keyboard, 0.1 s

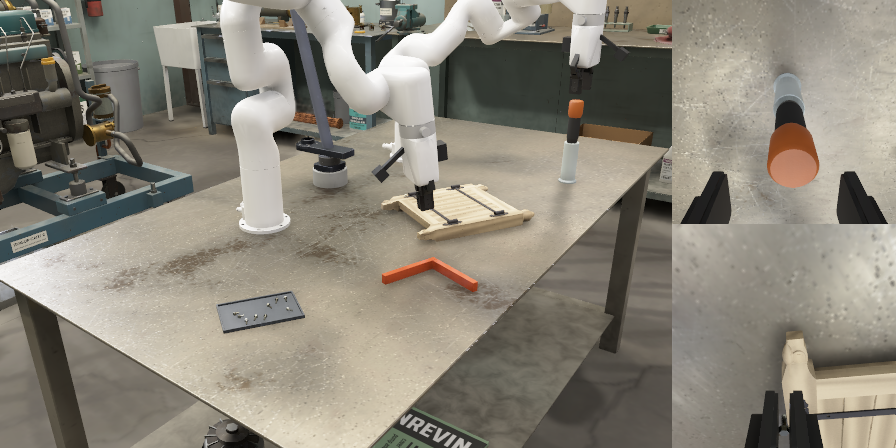R 178 487 1265, 13 99 4, -25 0 97, 6. L 637 325 1650, 0 100 0, -64 0 -77, 62. Camera 596, -1 39 92, 100 3 0

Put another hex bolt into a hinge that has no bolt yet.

R> d10 f3 w6 q1 x6
